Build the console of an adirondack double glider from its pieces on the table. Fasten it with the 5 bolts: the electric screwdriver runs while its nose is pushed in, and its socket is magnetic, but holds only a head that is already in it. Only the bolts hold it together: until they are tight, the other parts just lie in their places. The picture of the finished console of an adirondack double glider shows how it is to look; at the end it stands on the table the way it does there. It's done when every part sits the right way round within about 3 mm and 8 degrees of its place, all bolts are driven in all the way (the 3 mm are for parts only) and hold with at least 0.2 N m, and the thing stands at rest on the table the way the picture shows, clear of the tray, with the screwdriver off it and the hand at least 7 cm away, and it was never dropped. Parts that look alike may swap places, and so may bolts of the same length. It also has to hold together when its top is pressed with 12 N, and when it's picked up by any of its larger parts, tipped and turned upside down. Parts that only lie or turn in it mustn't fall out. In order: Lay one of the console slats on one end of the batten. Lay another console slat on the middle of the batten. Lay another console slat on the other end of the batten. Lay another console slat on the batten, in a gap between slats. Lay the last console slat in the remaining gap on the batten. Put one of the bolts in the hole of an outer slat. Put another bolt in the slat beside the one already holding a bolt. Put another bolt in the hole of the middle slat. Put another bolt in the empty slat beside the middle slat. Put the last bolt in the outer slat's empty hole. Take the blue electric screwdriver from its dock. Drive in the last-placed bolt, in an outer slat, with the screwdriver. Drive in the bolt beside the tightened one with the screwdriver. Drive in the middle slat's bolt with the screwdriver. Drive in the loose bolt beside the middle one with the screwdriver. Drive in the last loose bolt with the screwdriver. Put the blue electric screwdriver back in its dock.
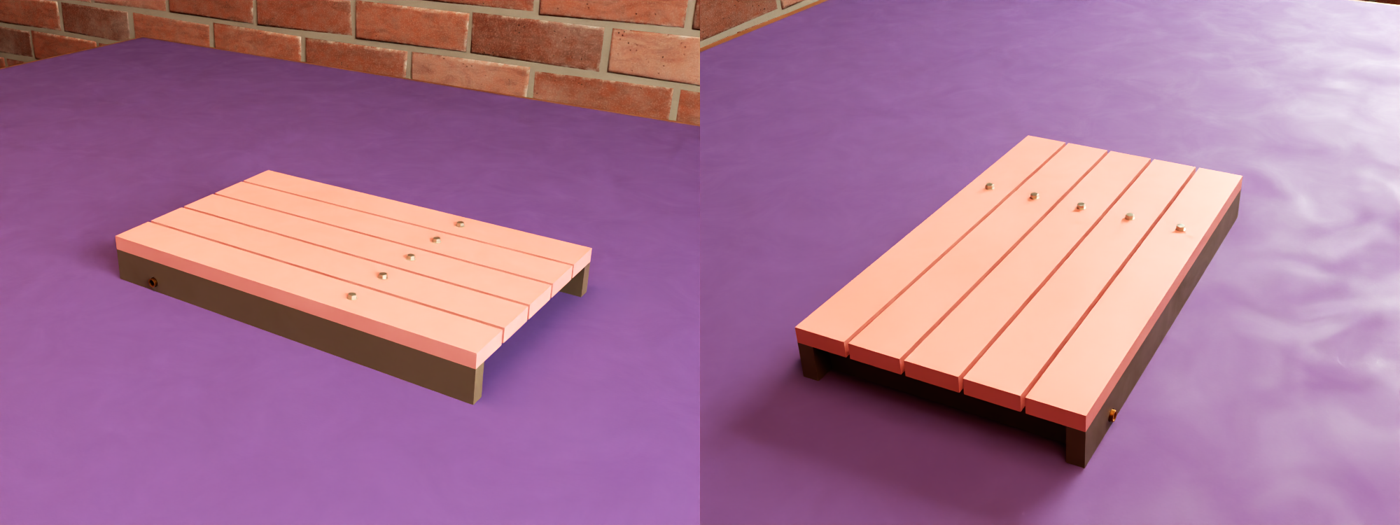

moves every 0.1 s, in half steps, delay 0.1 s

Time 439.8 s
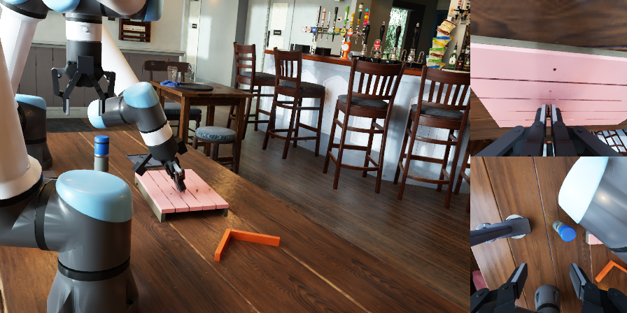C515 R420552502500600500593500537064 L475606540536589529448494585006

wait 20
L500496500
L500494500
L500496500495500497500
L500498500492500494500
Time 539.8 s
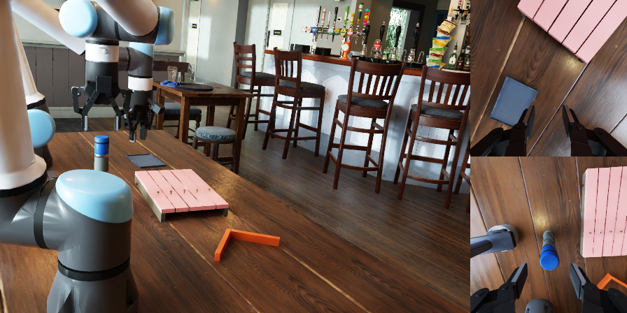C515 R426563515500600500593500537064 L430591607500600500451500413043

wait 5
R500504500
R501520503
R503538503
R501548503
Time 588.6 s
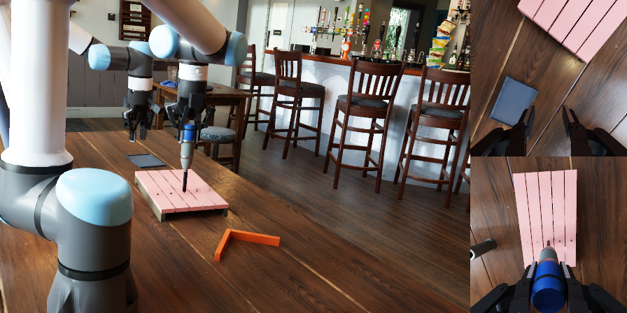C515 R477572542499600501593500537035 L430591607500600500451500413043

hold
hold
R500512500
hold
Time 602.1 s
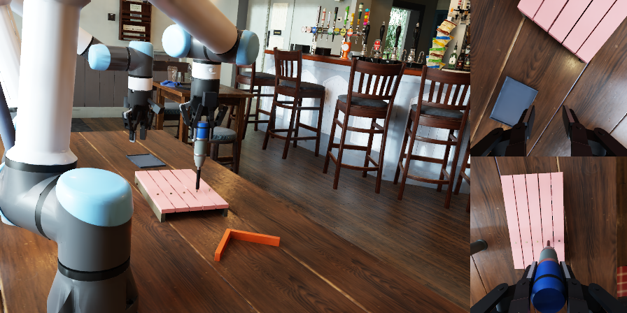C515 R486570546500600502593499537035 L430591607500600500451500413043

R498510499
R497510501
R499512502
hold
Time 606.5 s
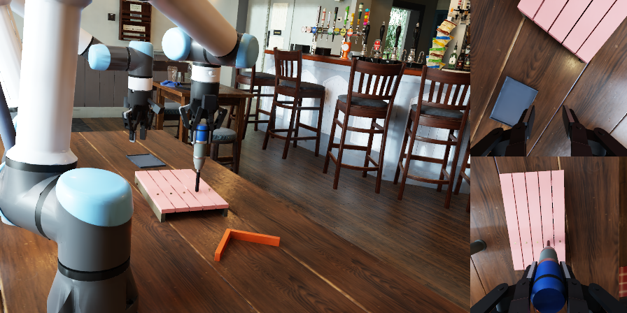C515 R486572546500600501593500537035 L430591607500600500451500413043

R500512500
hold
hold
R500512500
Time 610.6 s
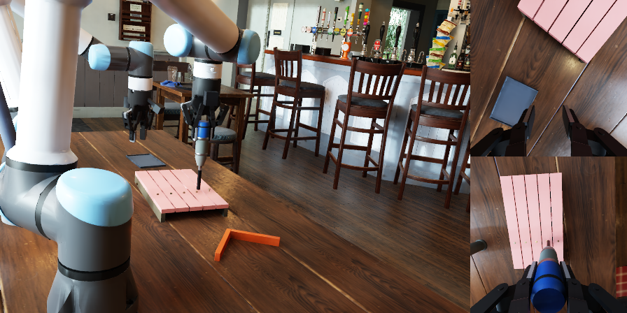C515 R487569546500600502593499537035 L430591607500600500451500413043

R531500519497500501500
R523502513
R515502507
hold
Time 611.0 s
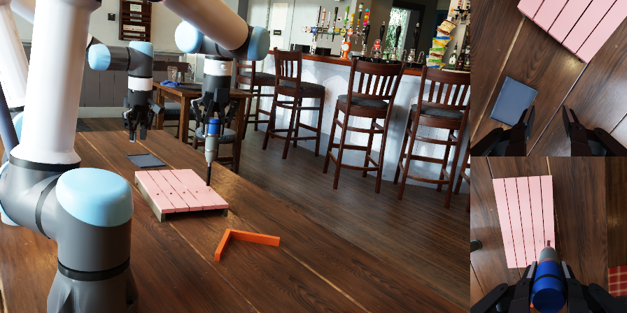C515 R494568550499600501593500537035 L430591607500600500451500413043

hold
R500498500
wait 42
R499502497
R501508494502500501500
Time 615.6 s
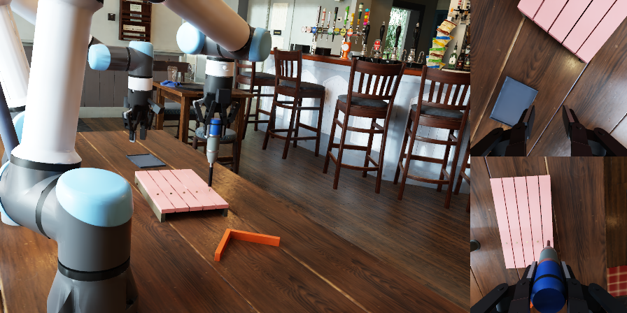C515 R494568550500600501593500537035 L430591607500600500451500413043

R501512494
R501512498
R500514500
hold
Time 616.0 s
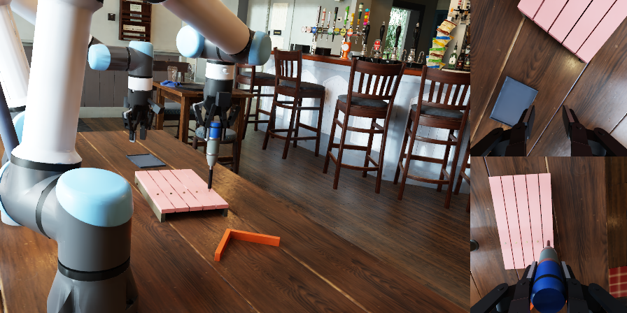C515 R495570549499600502593500537035 L430591607500600500451500413043

hold
R497508501
R497510501
hold
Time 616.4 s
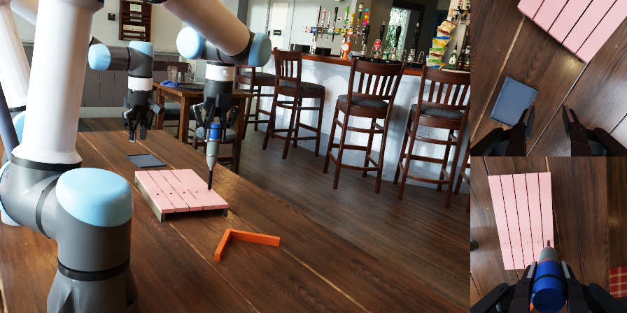C515 R494571550500600501593500537035 L430591607500600500451500413043

R500510500
R500512500
hold
hold
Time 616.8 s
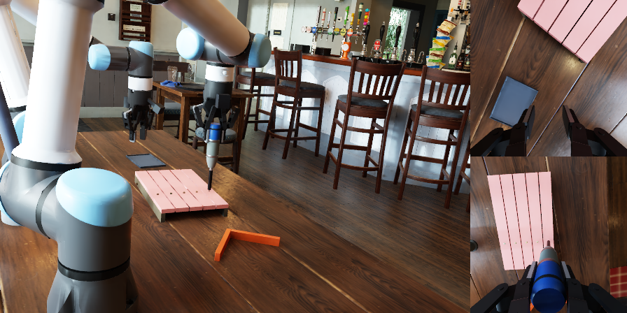C515 R494571550499600501593500537035 L430591607500600500451500413043

R500512500
hold
hold
R497512501
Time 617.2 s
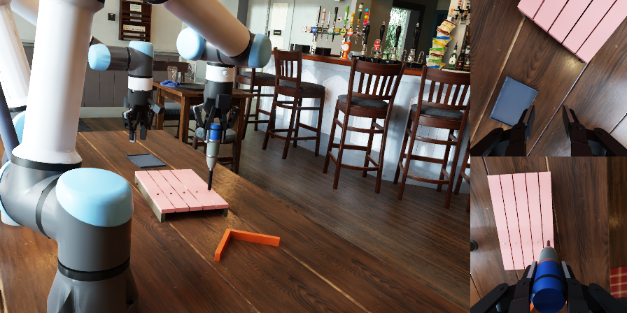C515 R495571549499600501593500537035 L430591607500600500451500413043

hold
hold
R500514500
hold
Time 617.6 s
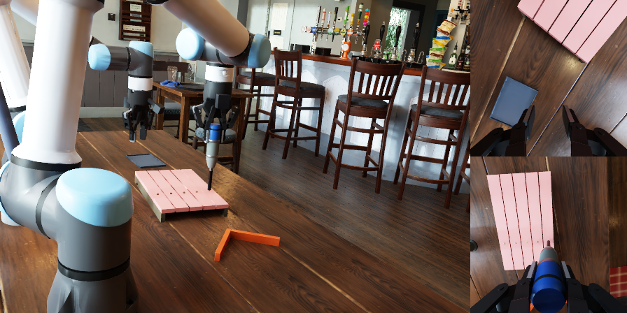C515 R494572550500600501593500537035 L430591607500600500451500413043

R500512500
hold
hold
hold
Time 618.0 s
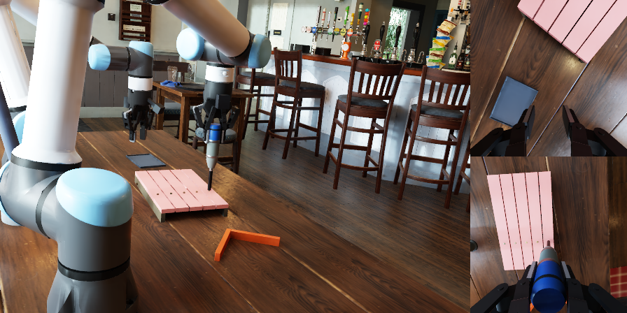C515 R495572550499600501593500537035 L430591607500600500451500413043

R500512500
hold
R498514499
hold
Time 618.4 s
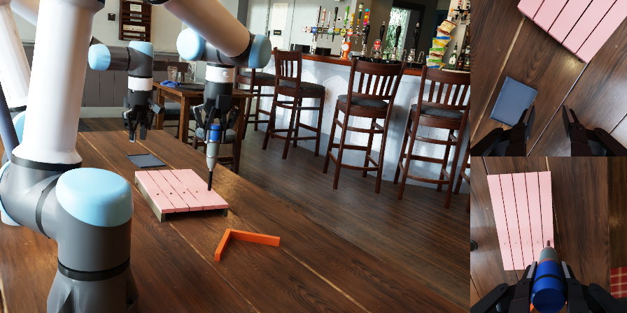C515 R495572550499600501593500537035 L430591607500600500451500413043

hold
R500512500
hold
hold
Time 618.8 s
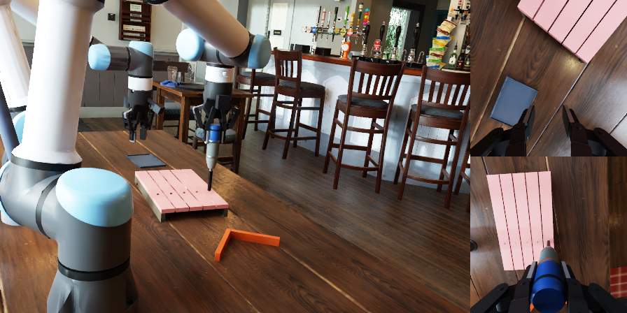C515 R495572549499600501593500537035 L430591607500600500451500413043

hold
R499512502
hold
hold
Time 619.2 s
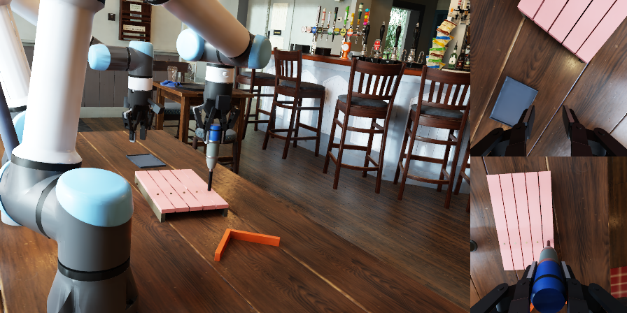C515 R495572550499600501593500537035 L430591607500600500451500413043

R498512499
hold
hold
R500514500
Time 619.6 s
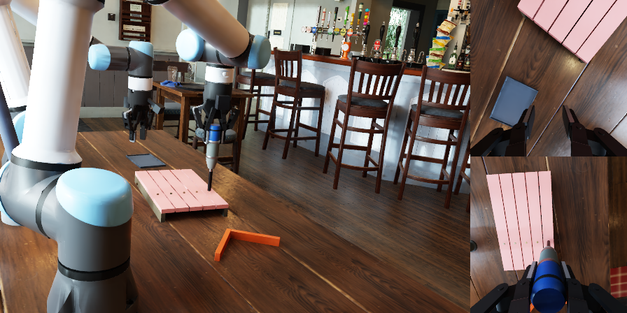C515 R494572549499600501593500537035 L430591607500600500451500413043

hold
R500512500
hold
hold
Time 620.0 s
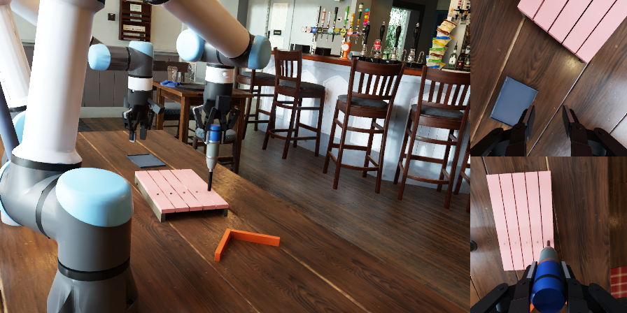C515 R495572549499600501593500537035 L430591607500600500451500413043

hold
R499512502
hold
R498512499
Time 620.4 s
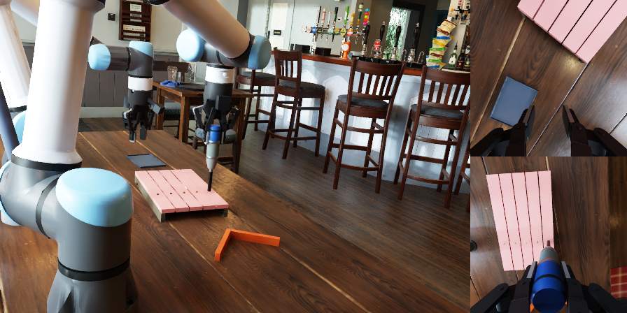C515 R495572550499600501593500537035 L430591607500600500451500413043

R498512499
hold
hold
R500514500
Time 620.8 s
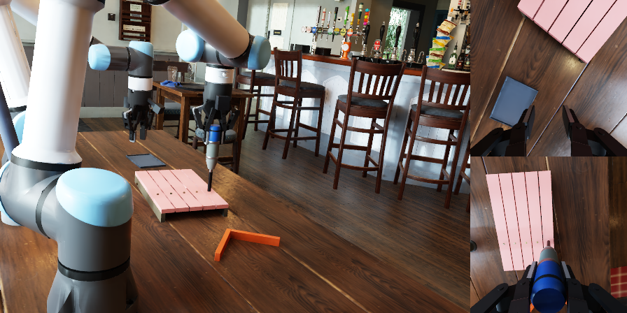C515 R494573550499600501593500537035 L430591607500600500451500413043

hold
R500512500
hold
hold
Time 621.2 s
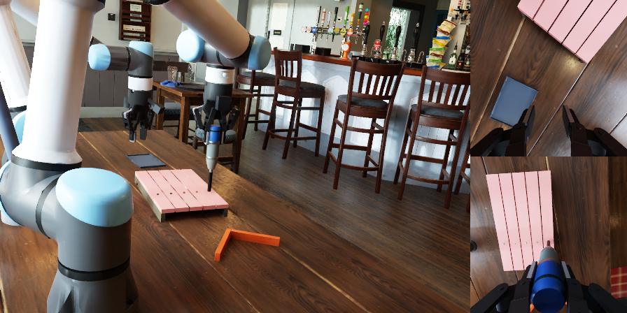C515 R495573550499600501593500537035 L430591607500600500451500413043

hold
hold
hold
R499514502
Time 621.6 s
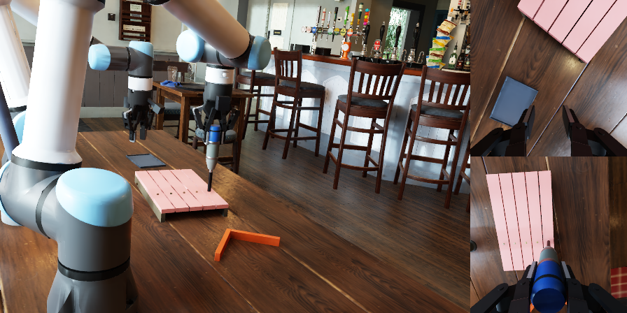C515 R495573549499600501593500537035 L430591607500600500451500413043

hold
R498512499
hold
hold
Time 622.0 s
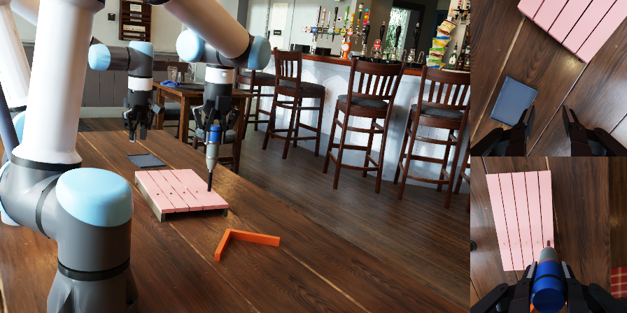C515 R494573549499600501593500537035 L430591607500600500451500413043

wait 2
R500514500
hold
R500512500
hold
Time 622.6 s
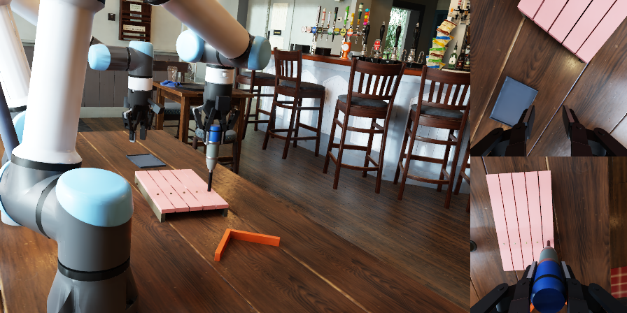C515 R494573549499600501593500537035 L430591607500600500451500413043

hold
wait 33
R499500502
R497474501
R487450494
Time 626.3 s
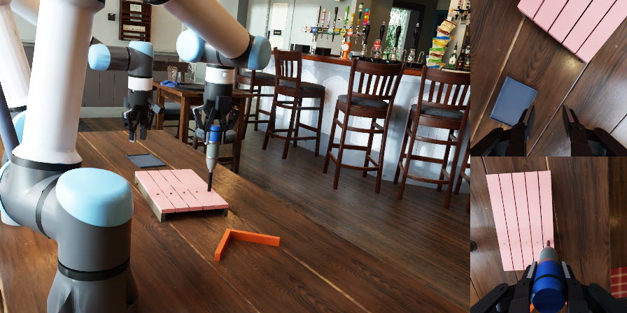C515 R495572550499600501593500537035 L430591607500600500451500413043

R463434481
R439434470
R418452462
R406466454
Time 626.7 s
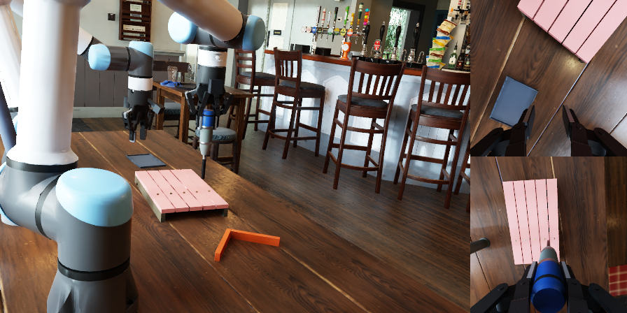C515 R487560546500600502593500537035 L430591607500600500451500413043

R402474450
R401480452
R399486451497500501500
R404488451
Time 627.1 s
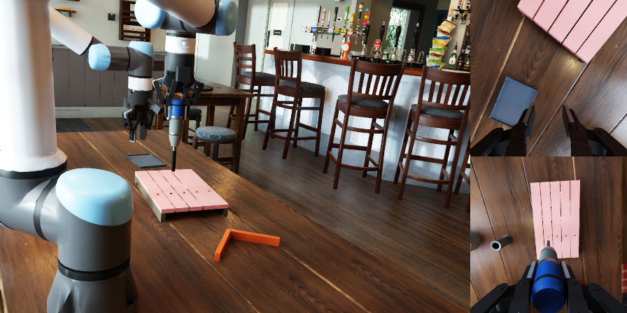C515 R466555536500600502593499537035 L430591607500600500451500413043

R406488452
R408490451
R405494447
R411504450
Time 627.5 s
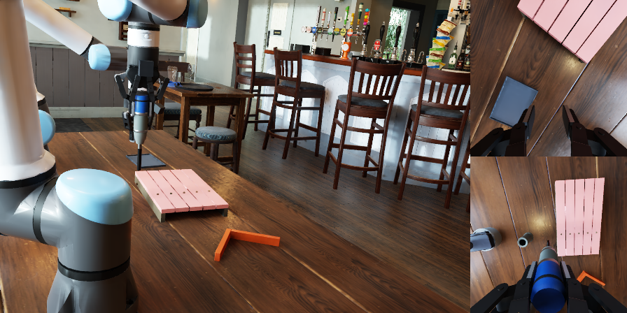C515 R445553525500600501593499537035 L430591607500600500451500413043

R415520454497500501500
R436538466
R467558480
R492568494
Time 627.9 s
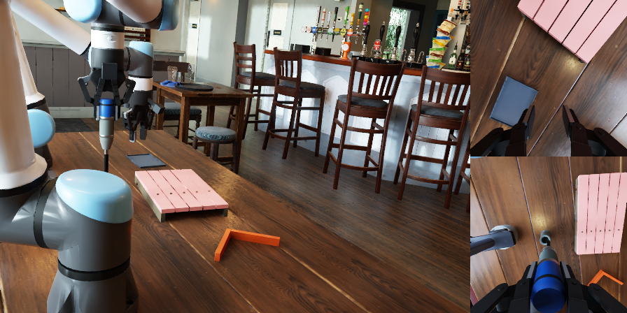C515 R428557516501600500593499537035 L430591607500600500451500413043

R502562501
R502550501
R502536501
R499528502
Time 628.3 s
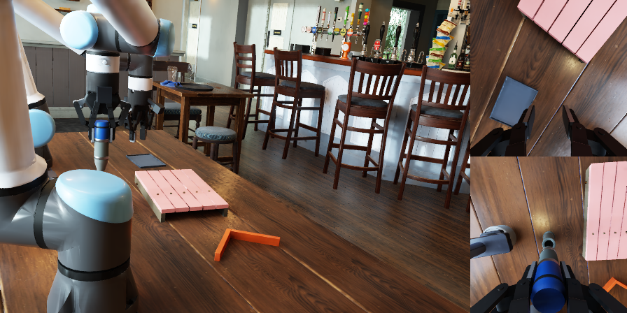C515 R427571515500600500593500537035 L430591607500600500451500413043

R499522502
R502516501
R502506501
R500500500
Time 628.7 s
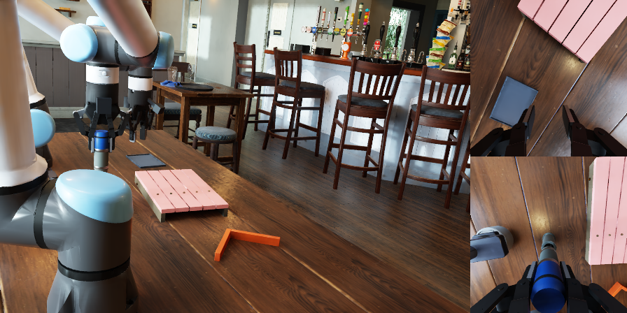C515 R427576515500600500593500537035 L430591607500600500451500413043

hold
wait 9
R501502503
R501506503
R501510503
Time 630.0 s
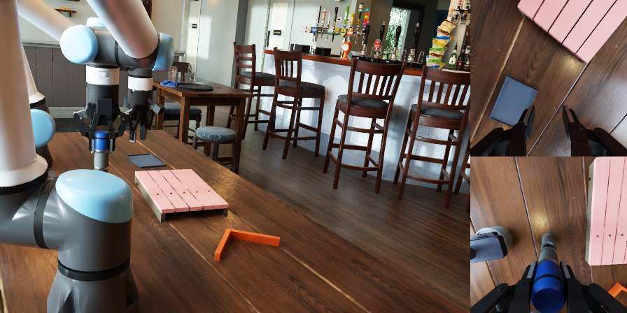C515 R427577515500600500593500537035 L430591607500600500451500413043

R501510503
R500510500
R500508500
hold
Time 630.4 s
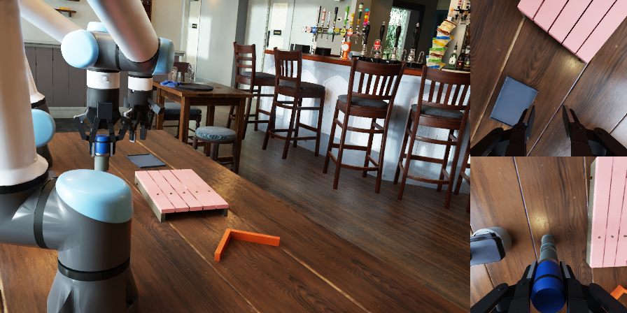C515 R427579515500600500593500537035 L430591607500600500451500413043

R500498500
hold
hold
hold
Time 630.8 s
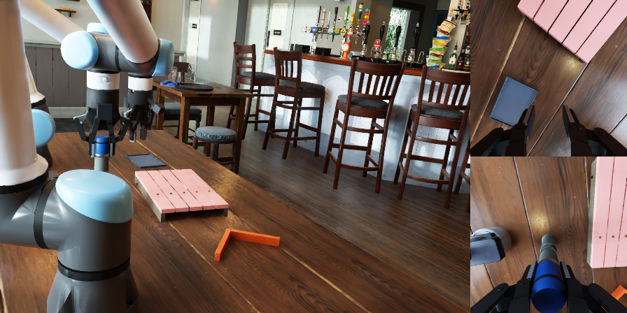C515 R427579515500600500593500537035 L430591607500600500451500413043

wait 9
R502500501500500500529
hold
hold
hold
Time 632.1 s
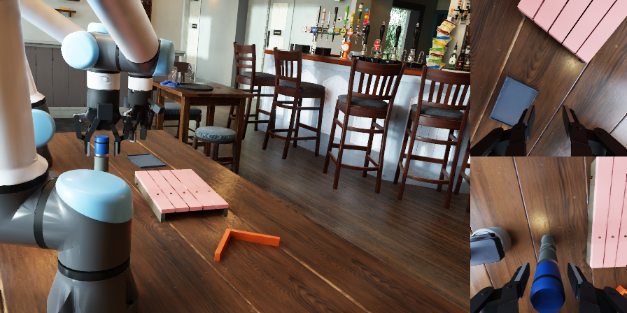C515 R427579516500600500593500537066 L430591607500600500451500413043

R500500500
R500482500
R498458499
R498444499
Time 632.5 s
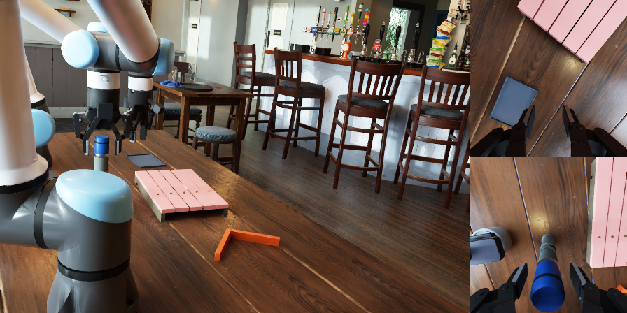C515 R427578515500600500593500537064 L430591607500600500451500413043

R500438500
R500446500500500500500
R499456502
R499470502
